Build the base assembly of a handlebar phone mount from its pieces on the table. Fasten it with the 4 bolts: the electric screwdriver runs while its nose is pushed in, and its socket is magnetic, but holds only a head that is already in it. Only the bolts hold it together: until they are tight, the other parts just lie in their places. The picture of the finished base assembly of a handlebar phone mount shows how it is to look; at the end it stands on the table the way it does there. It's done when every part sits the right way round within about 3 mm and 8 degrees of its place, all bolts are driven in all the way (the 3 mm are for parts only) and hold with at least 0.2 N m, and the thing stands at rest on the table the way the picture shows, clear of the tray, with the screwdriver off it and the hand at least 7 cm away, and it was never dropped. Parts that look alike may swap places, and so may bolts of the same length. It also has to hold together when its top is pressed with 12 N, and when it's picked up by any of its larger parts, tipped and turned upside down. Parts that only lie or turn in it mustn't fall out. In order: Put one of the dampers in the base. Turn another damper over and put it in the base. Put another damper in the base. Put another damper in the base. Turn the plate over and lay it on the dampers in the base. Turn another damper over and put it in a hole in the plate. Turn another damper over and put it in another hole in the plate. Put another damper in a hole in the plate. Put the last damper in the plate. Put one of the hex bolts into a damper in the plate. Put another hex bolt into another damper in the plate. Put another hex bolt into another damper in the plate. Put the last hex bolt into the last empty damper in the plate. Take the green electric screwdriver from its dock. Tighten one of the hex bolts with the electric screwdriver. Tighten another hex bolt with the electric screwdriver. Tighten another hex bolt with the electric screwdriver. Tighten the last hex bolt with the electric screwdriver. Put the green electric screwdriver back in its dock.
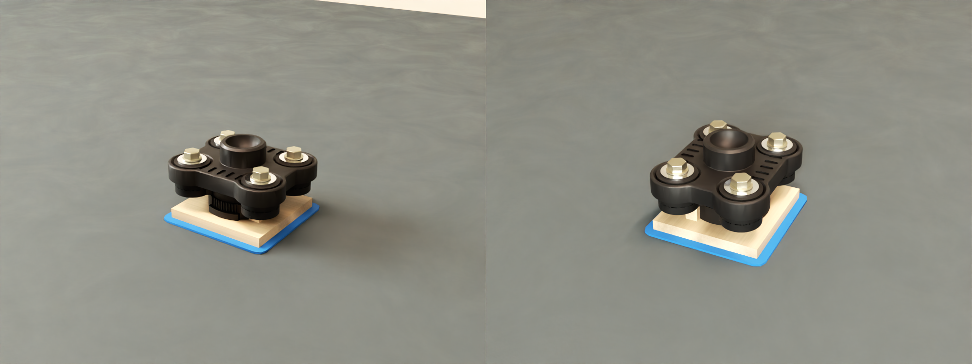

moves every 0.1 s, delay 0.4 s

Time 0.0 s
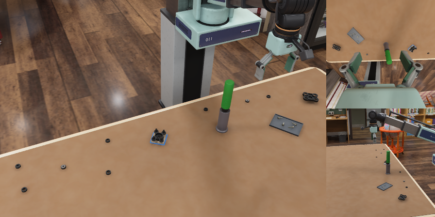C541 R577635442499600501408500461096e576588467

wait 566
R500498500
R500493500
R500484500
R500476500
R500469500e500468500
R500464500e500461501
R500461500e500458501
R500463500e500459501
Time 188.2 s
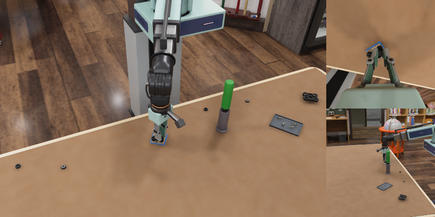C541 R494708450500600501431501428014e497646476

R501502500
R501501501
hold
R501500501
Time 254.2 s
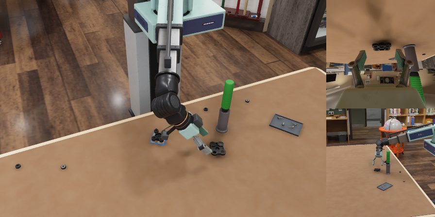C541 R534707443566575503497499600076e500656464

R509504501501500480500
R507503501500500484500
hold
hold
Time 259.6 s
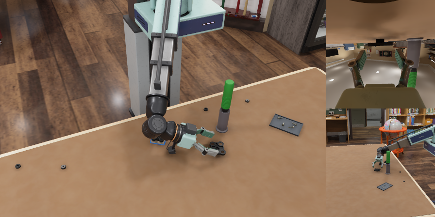C541 R540711444592540503497499600076e492677463

hold
hold
R500501500499500500481
hold
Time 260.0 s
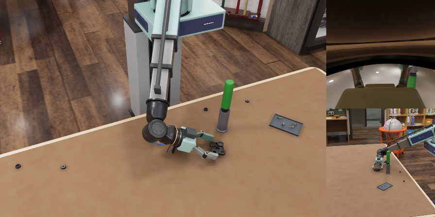C541 R540716444592540504496498600076e492681462

hold
hold
hold
hold
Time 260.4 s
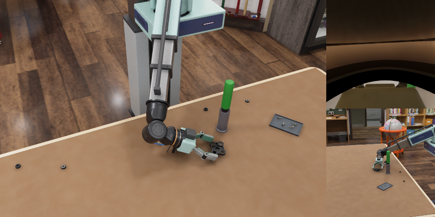C541 R540716444592540504496499600074e492682462

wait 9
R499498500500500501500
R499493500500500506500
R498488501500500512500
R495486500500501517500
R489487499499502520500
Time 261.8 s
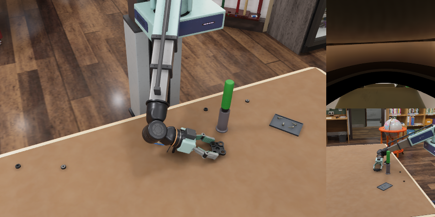C541 R540717444592540504496499600061e492682462

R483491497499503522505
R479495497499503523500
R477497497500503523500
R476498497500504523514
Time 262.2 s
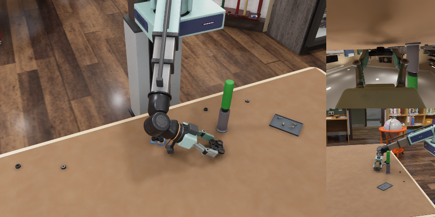C541 R539712444585553504497498600062e494674463

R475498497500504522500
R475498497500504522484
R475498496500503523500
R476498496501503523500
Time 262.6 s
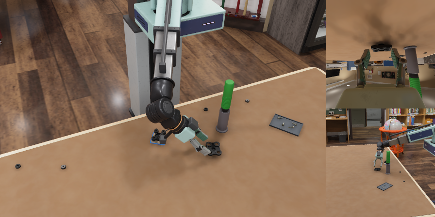C541 R531710443567574501500499600061e496662464

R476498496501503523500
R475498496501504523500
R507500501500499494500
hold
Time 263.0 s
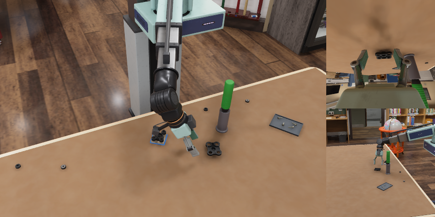C541 R523709442545590498505499600057e499653465

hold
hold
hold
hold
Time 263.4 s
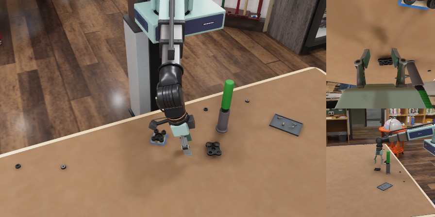C541 R520709441534594499507499600057e503649464

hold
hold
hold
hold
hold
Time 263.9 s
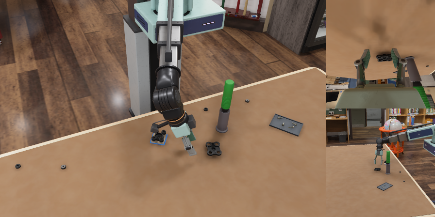C541 R522709442540592499506499600057e501651465

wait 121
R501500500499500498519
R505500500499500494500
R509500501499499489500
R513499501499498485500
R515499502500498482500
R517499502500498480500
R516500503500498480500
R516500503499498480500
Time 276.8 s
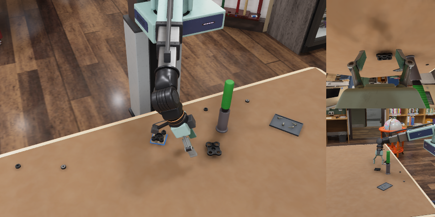C541 R523709442545589498505500600075e500652465

R517501503499498480500
R517500502500498480500
R516500502500498481500
R514500502500498483500
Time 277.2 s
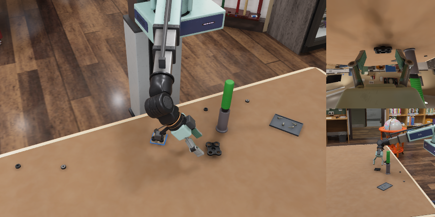C541 R528709442564577499503499600076e495658465

R511500502500499487500
R507500501500500492500
hold
hold
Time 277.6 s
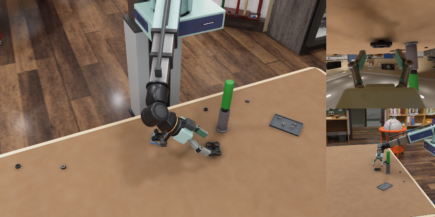C541 R534709443581559500500499600076e492667464

hold
hold
hold
hold
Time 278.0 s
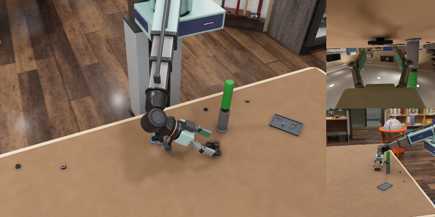C541 R537710444587549501499499600076e492672464

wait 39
R500503500500499500500
R500507500
R499512500
R499514500
R499514500
R500512500
R500508500
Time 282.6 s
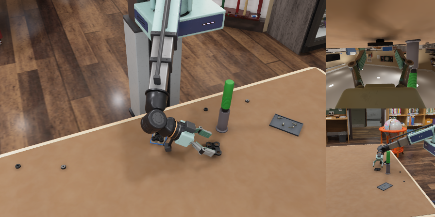C541 R537711444587549502499499600076e492673464

R500504500
R500502500
R500501500500499500481
hold
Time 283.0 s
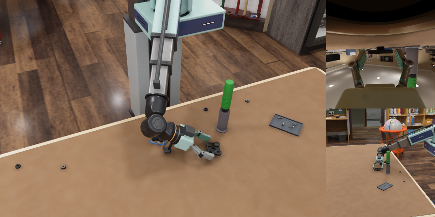C541 R537716444587549502499499600076e491677464

hold
hold
hold
hold
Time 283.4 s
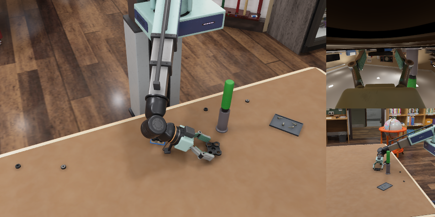C541 R537717444587549502498499600071e491678463

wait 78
R500495500500500504500
R499489500500500508500
R496484500500501514500
R492484499500502518500
R486487498499502521500
R482492497499503522500
